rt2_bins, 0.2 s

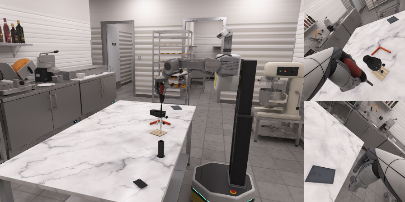R 486 -542 1029, 0 0 -100, 100 6 0, 3, tips 17 37 122, 19 65 123, 7 47 80, -11 43 72. L 479 445 1119, 4 -2 -100, -74 67 -4, 28, tips 16 -32 133, 25 -77 135, 7 -75 135, -11 -72 131. Base. Camera 143 1842 1424, 27 -93 -24, -96 -28 0

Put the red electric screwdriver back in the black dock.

0 128 129 129 128 128 128 247 128 128 128 128 128 128 128 128 128 128 128 128 120 159 121 127 126 162 223 128 129 128 128 128 128 128 128 128 128 128 128 128 128 128
